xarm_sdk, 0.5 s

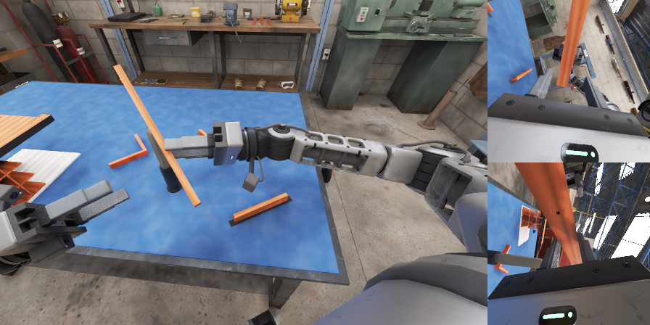R 417 -22 1028, 20 98 9, -49 2 87, 34. L 372 90 1007, 19 -98 10, -49 0 87, 60. Base. Head -23 45. Camera 115 -32 1265, 65 -28 -71, -40 -92 0
right.set_servo_cartesian([416.7, -21.5, 1027.6, 84.1, 28.9, 165.5])
right.set_gripper_position(260)
left.set_servo_cartesian([371.6, 90.0, 1006.9, 83.4, -28.8, 13.9])
left.set_gripper_position(464)
base.move(0.0, 0.0, 0.0)
head.move(-23.5, 44.9)

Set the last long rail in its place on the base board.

right.set_servo_cartesian([414.6, -18.6, 1029.0, 83.2, 29.1, 165.8])
right.set_gripper_position(1)
left.set_servo_cartesian([373.2, 81.5, 1007.2, 83.0, -29.1, 14.1])
